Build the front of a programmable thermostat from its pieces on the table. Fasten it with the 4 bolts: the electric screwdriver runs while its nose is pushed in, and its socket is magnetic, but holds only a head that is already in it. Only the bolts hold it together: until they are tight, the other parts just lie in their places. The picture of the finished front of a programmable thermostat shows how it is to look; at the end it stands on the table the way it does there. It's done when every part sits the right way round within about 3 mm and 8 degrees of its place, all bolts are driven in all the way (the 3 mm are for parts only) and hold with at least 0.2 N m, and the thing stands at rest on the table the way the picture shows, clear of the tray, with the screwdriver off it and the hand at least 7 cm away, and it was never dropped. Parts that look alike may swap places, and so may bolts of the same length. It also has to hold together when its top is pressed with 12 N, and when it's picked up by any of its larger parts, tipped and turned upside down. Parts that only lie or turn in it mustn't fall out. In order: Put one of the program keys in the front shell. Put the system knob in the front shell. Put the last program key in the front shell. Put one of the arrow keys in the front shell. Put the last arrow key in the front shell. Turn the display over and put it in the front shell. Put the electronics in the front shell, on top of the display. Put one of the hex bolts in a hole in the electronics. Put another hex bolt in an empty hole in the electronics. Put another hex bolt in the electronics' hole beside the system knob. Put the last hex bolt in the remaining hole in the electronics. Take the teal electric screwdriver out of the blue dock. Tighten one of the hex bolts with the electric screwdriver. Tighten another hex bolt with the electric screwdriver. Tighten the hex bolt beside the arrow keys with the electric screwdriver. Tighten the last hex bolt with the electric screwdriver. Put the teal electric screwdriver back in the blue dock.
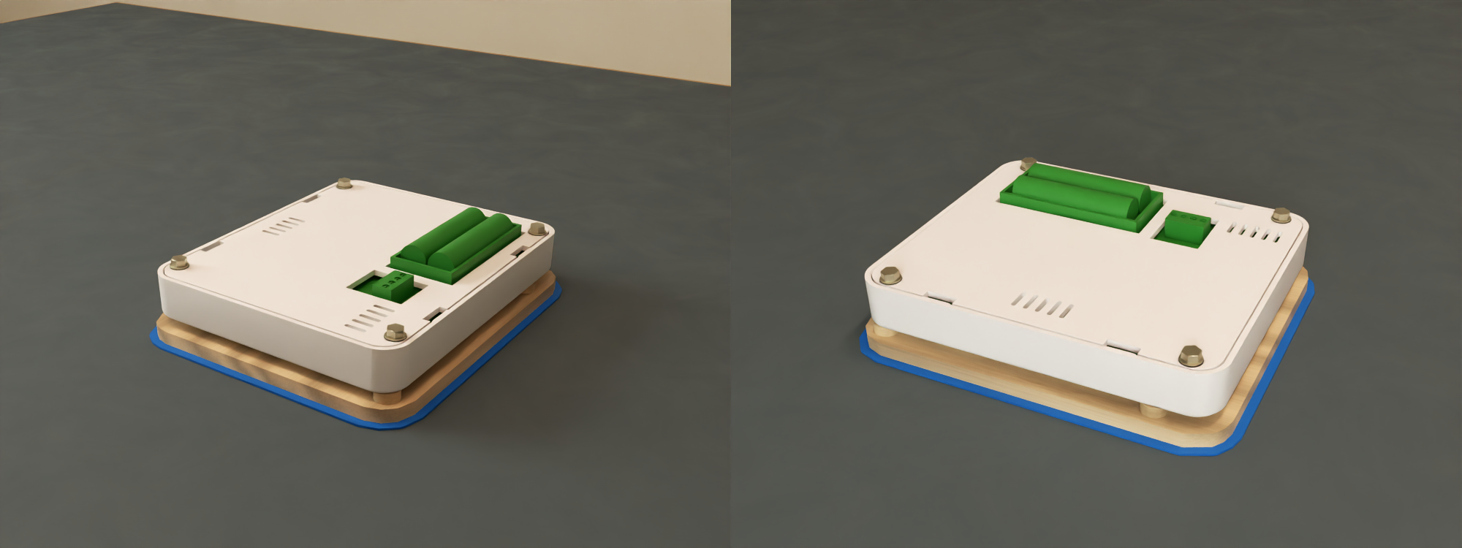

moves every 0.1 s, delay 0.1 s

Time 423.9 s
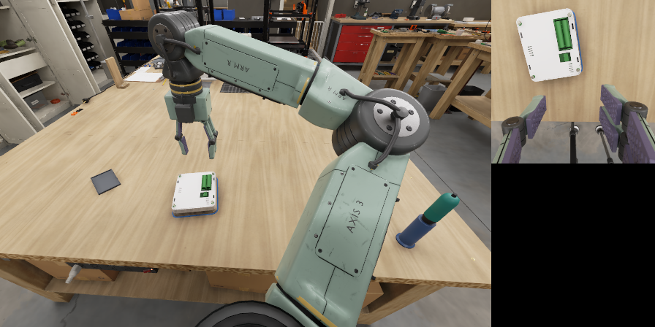C542 R469577353500600500600500495060e547541315

R524500495500497500500
R538500493500496500500
R547500492500496500500
R549501490499495500500
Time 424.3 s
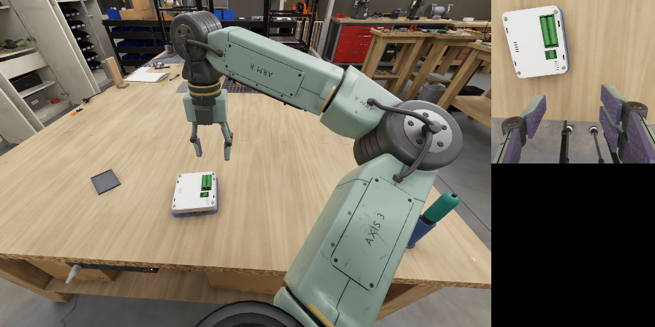C542 R482577351499600501600501499060e555542310

R548502490499495500500
R549501491500495499500e529502464
R549499492500495499500
R549498491499495499500e523503465
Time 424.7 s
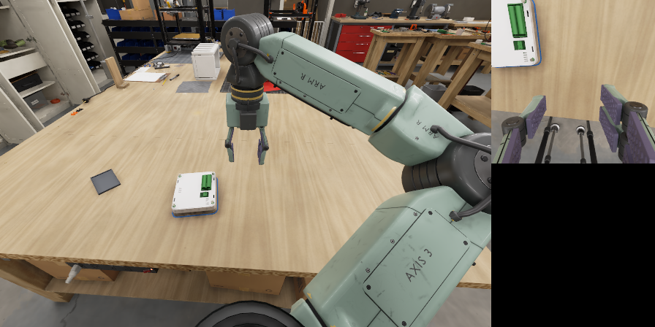C542 R502577347499600501600501507060e569546296

R549500491499495500500e520498460
R550500490500495500500
R550500488500495499500e516499460
R549501489499495499500e513497461
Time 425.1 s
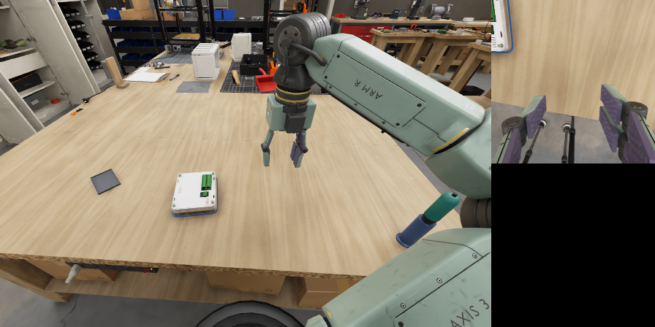C541 R524577343499600501599501514060e579547280

R550500489499495499500e510499463
R550499490500495500500e507497464
R550499491500495500500
R549499491500495499500e503496470
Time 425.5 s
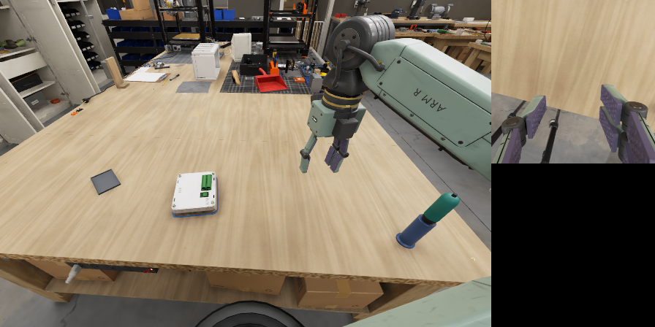C542 R545577338499600500598501522060e583547264

R549500491500495499500e500494472
R550499490500495499500
R550499489500495500500e502504480
R549500490500495500500e499495480
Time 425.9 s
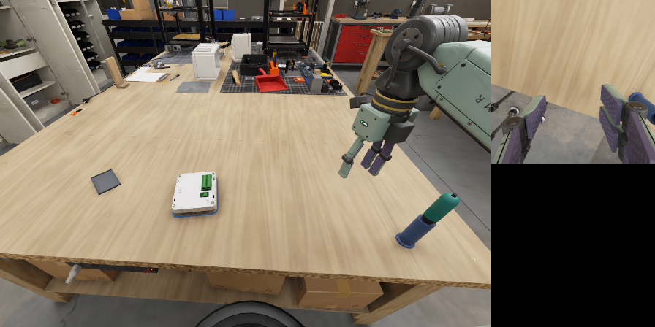C541 R566577334499600501596501529060e585547252

R549500490500495499500
R549499489500495499500
R551500490500495499500
R551500490500495499500
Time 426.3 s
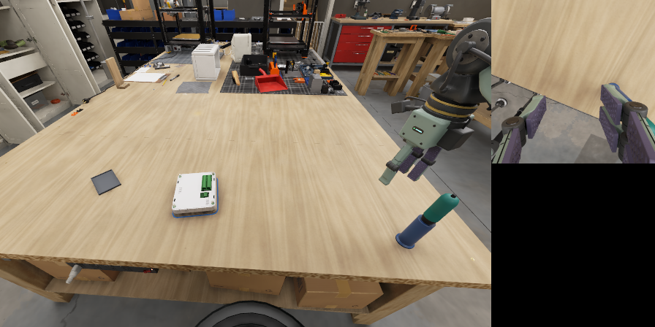C542 R587577330499600500593501536060e585547245

R550501491500495499500e500501498
R548502492500495499500e496492499
R544502493500496499500
R535500493500497499500
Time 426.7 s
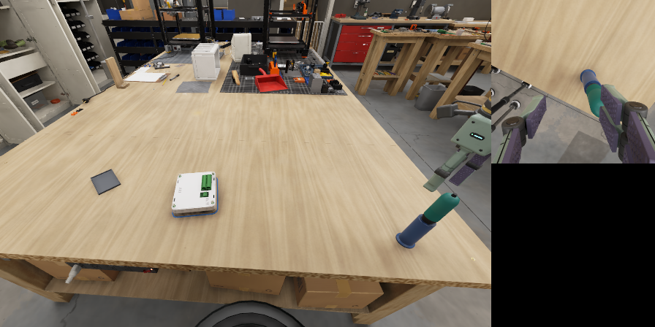C542 R608577326499600500590501543060e585547244

R526500495500497499500
R513500498
hold
hold
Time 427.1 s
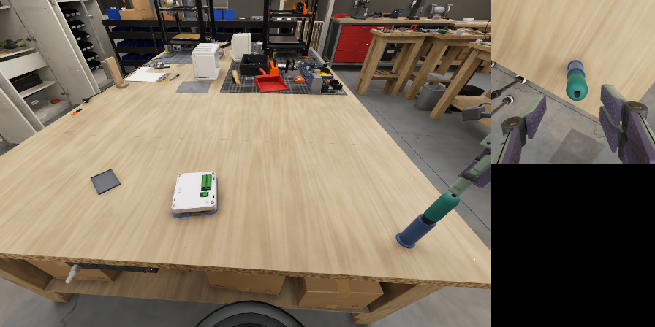C542 R618577324499600500589501546060e585547246

hold
hold
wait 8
R501505500500500500494
R503515500
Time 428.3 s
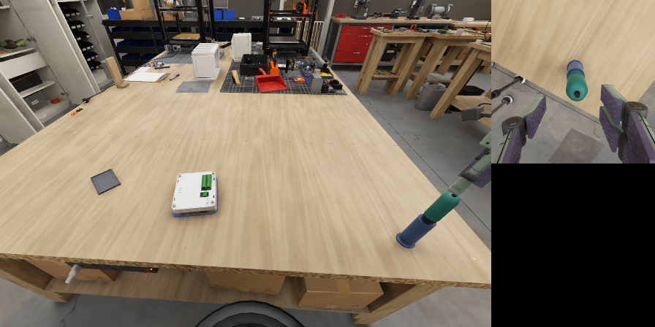C541 R617577324500600500589500546060e585547246

R505525500
R503532500
R501534500
R500535499
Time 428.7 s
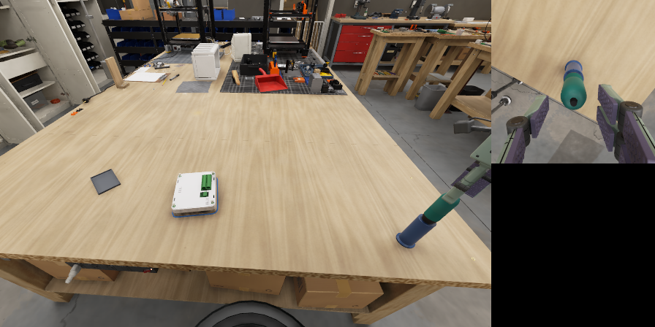C542 R619586324499600500589500546054e586552244

R500533499
R500530499
R499522500
R499511500
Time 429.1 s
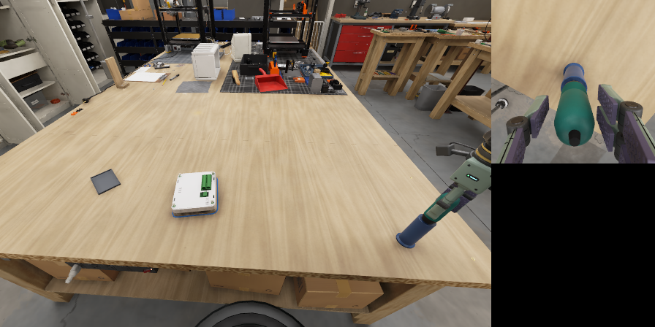C542 R619600324499600500589500546054e588559241

R500503500
hold
R500500500500500500460
R500500500500500500460
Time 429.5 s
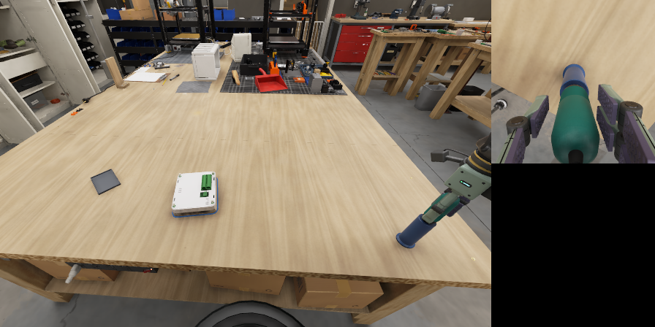C541 R619603324500600500589500546054e589560240

R500500500500500500460
R500499500500500500460
R500500500500500500464
R499500500
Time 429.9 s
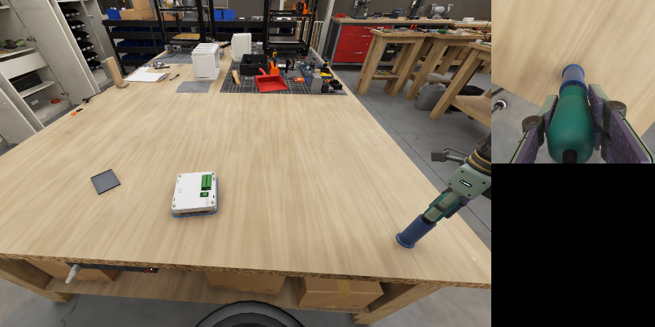C542 R619603324500600501589500546033e588560240

hold
hold
hold
hold
